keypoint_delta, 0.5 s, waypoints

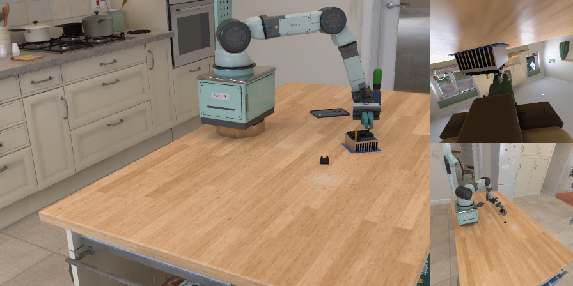R 521 568 1710, -16 19 -97, 99 0 -16, 7. Camera 642, -1 34 94, 100 4 0

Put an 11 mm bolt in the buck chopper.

R499505501507501499495500501
